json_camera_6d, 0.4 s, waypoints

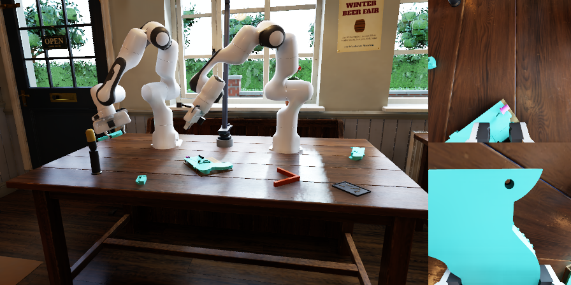R -553 -49 1680, 34 92 18, 92 -37 15, 64. L -133 -78 1471, -56 81 16, 17 -8 98, 18. Camera 474, -2 -97 -25
{"right": {"position": [-0.553, -0.049, 1.680], "rotation": [-0.206, -0.119, 0.971, 0.918, -0.367, 0.150], "gripper": 0.064}, "left": {"position": [-0.133, -0.078, 1.471], "rotation": [-0.809, -0.580, 0.094, 0.171, -0.080, 0.982], "gripper": 0.018}}

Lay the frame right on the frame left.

{"right": {"position": [-0.507, -0.061, 1.653], "rotation": [-0.437, 0.115, 0.892, 0.738, -0.521, 0.428], "gripper": 0.054}, "left": {"position": [-0.139, -0.120, 1.454], "rotation": [-0.764, -0.542, -0.349, -0.154, -0.371, 0.916], "gripper": 0.018}}
